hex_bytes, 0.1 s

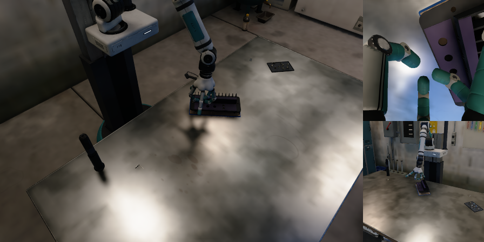R 94 872 868, -8 98 -17, 99 10 12, 25, tips 0 -21 131, 111 -36 131, 12 16 132, -12 17 132, -111 -36 131. Base. Camera 973, -1 76 65, 100 1 0

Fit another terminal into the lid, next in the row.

75778E8238088229F2D1E800800800800800800800800800800800800800800800800800800
